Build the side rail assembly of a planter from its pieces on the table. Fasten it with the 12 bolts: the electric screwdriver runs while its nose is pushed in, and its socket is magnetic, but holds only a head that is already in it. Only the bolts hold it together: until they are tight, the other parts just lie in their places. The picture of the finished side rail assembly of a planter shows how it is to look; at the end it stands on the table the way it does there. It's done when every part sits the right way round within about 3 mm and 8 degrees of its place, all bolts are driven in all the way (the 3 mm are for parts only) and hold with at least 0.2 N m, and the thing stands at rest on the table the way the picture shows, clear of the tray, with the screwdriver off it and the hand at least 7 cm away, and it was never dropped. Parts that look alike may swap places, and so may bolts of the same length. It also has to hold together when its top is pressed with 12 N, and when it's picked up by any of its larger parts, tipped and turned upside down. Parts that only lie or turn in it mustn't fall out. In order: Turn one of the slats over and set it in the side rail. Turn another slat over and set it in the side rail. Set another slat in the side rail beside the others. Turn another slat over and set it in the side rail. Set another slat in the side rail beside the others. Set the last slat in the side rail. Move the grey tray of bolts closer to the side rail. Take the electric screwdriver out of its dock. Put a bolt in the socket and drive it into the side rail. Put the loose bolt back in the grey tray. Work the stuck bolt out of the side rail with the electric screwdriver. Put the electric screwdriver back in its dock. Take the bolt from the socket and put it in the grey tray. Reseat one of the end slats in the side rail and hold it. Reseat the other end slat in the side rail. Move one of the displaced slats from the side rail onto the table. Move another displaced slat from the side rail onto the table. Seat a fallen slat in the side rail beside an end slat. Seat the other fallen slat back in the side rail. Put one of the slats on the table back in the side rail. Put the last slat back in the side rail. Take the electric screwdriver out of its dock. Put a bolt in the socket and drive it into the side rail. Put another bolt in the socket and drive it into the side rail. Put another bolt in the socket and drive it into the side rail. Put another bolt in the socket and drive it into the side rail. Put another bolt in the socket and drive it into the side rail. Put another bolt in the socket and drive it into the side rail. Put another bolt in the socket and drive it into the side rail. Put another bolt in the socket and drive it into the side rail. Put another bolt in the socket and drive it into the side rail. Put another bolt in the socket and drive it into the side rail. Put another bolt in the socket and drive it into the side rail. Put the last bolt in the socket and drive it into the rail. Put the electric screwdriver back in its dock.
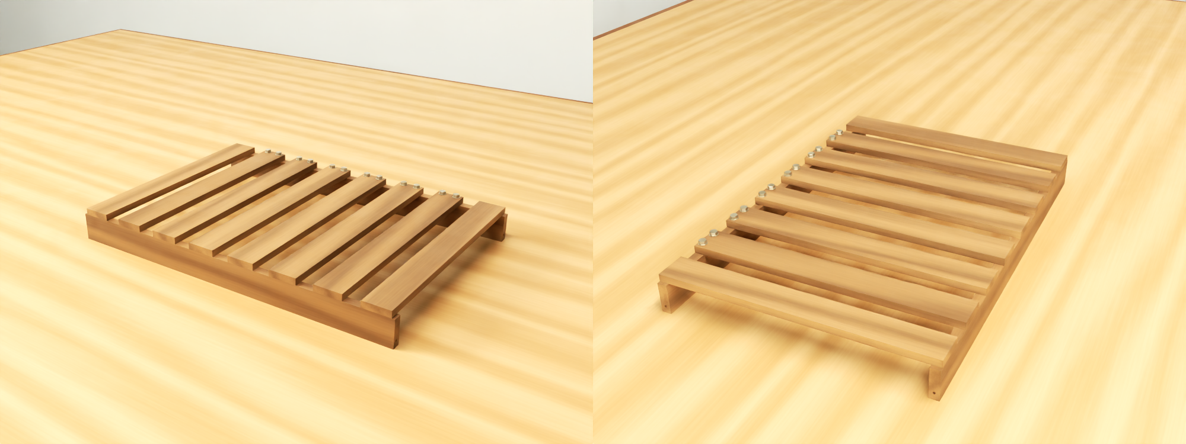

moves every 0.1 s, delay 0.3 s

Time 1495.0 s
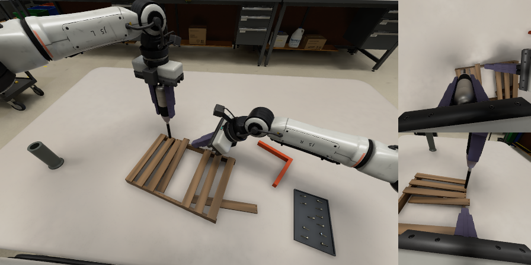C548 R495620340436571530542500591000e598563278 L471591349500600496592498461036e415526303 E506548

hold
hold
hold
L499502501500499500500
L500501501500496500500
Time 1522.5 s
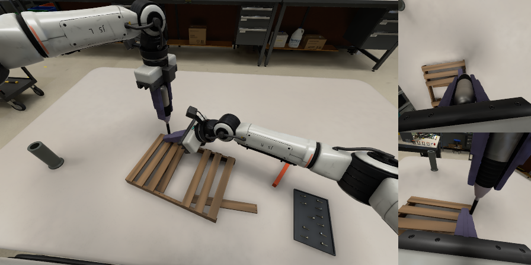C548 R468619346424556533540500592000e580571283 L471591350500600499540501592036e414523303 E506548

hold
hold
hold
hold
hold
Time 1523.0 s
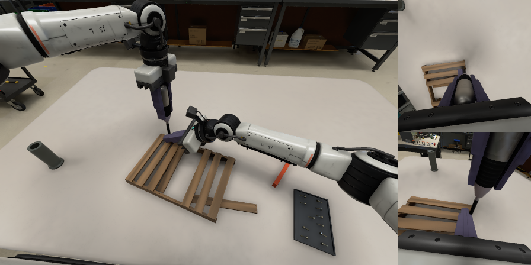C548 R468619346424556533540500592000e580571283 L471591350500600499539502592036e414523303 E506548

hold
hold
hold
hold
hold
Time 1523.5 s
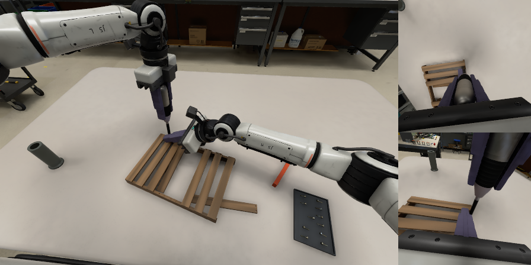C548 R468619346424556533540500592000e580571283 L471591350500600498540502592036e414523303 E506548

hold
hold
hold
hold
hold
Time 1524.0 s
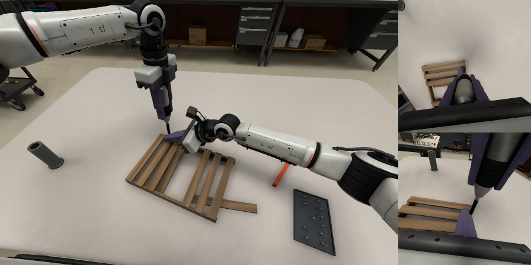C548 R468619346424556533540500592000e580571283 L471591350500600498539502592036e414523303 E506548

hold
hold
hold
hold
hold
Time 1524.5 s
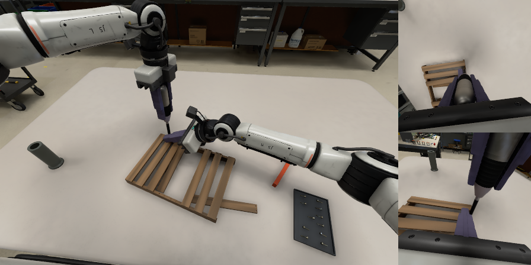C548 R468619346424556533540500592000e580571283 L471591350500600498539502592036e414523303 E506548

hold
hold
hold
hold
hold
